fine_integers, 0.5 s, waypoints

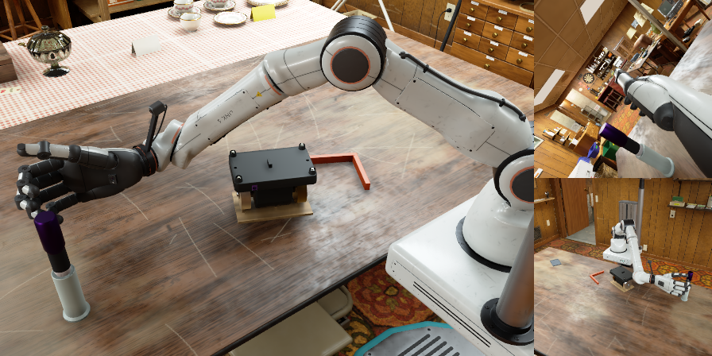R 481 690 206, -71 71 1, 71 71 1, 0, tips 91 136 113, 33 114 149, 7 119 158, -19 111 150, -45 98 129. Camera -271 785 766, 66 -46 -60, -58 -82 0
48123,69008,20609,-6030,-14755,-6203,0,9131,13560,11314,3278,11408,14877,689,11929,15817,-1863,11101,15005,-4476,9775,12925

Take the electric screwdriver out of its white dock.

39835,75987,20715,-6130,-14816,-6113,0,9134,13556,11312,3316,11440,14882,678,11921,15881,-1834,11125,14966,-4481,9778,12919
